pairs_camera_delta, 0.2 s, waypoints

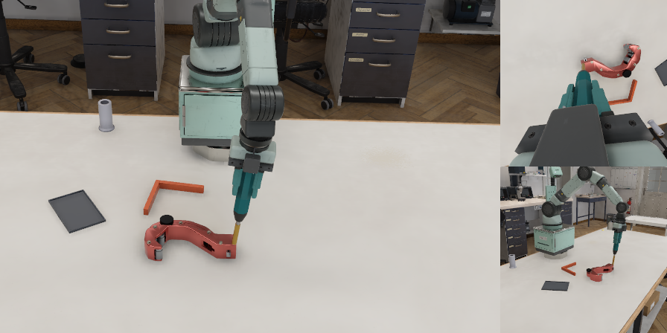R -11 50 1505, -16 80 58, -99 -15 -7, 32. Camera 1091, 5 -83 -56

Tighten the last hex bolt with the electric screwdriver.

position x=+8 y=+0 z=-4 rotation rx=+0.7 ry=-1.0 rz=+1.6 grip=-32
